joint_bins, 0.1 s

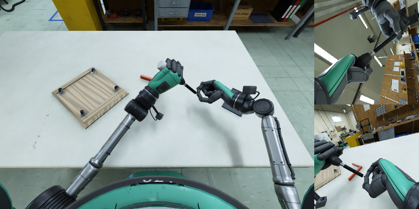R joints -9 17 9 116 69 -56 11, 441 -159 126, 9 83 -55, 100 -5 8, 0, tips 18 41 106, 19 53 107, 7 45 63, -10 43 56, -22 42 51. L joints 6 9 -32 103 -28 19 -24, 502 -66 238, 97 -23 8, 24 78 -58, 0, tips 34 -64 102, 20 -39 66, 6 -37 67, -9 -34 62, -22 -32 59. Torso joints 280. Base. Head 0 52. Camera 112 0 561, 54 0 -84, 0 -100 0

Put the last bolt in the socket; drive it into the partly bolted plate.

128 128 128 128 128 128 128 0 128 128 128 128 128 128 128 128 128 128 128 128 128 128 128 128 127 128 127 128 128 127 0 128 128 128 128 128 128 128 128 128 128 128 128 128 128 128 128 128 128 128 128 128
